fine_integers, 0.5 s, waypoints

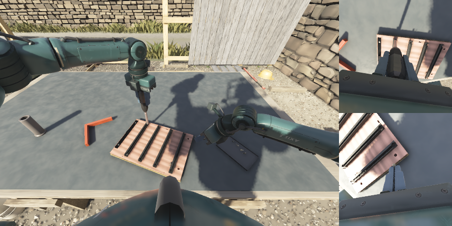R 430 -122 61, 25 47 -85, 69 -70 -18, 2. L 550 112 169, 1 0 -100, -46 -89 0, 30. Base. Head 0 43. Camera 111 0 505, 73 0 -68, 0 -100 0
43022,-12218,6065,-25303,-9733,-5863,157,54955,11177,16862,30538,-7358,87,2973,0,0,0,17,7494

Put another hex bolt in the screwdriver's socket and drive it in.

45849,-4478,6427,-20161,-15429,-7611,6,54952,11175,16364,30517,-7368,142,0,-1,-3,-1,-5,7493
